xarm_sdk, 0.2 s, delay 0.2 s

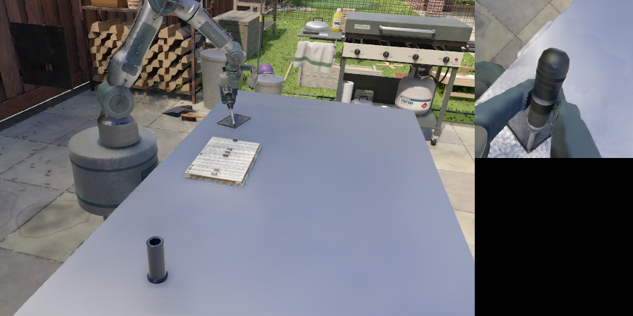R 376 422 74, -9 30 -95, 90 43 4, 26. Base. Camera 831 -1269 668, -21 87 -45, 97 26 4
arm.set_servo_cartesian([376.2, 422.3, 73.7, 177.3, -18.0, 116.2])
arm.set_gripper_position(249)
base.move(0.0, 0.0, 0.0)

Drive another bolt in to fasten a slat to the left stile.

arm.set_servo_cartesian([370.2, 420.1, 70.9, 189.0, -17.6, 119.9])
arm.set_gripper_position(0)
